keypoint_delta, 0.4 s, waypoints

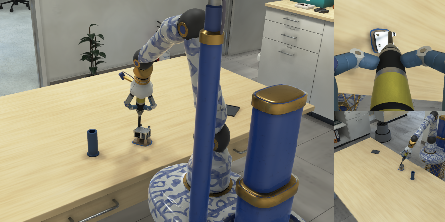R -82 705 1503, -6 91 41, 87 -15 46, 29, tips 0 -22 132, 23 10 131, -17 11 132. Base. Camera 884, 1 43 90, 100 -3 0

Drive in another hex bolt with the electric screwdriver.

R498491501517500505491504491t500515491i480489486m520490485 B500500500
